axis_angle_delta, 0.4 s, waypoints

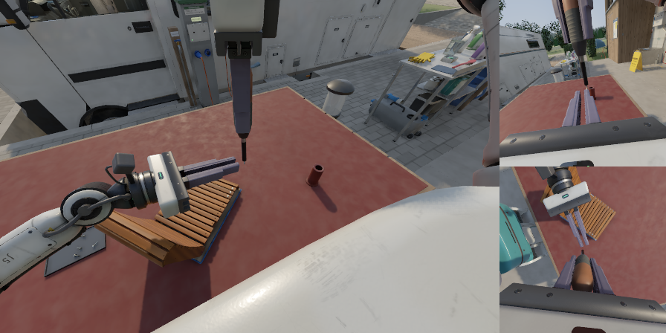R 384 -133 373, 0 0 -100, 92 -40 0, 33. L 395 -105 246, 9 -97 -20, -100 -8 -3, 10. Base. Head -25 50. Camera 140 -33 552, 58 -27 -77, -42 -91 0

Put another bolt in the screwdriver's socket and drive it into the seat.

right position: 1.5 3.2 -6.7; rotation: -0.26 -0.04 0.97 2.4; gripper: 0.0
left position: 6.4 13.6 -3.5; rotation: 0.93 -0.33 -0.15 25.3; gripper: 1.0
base: 0.0 0.0 0.0
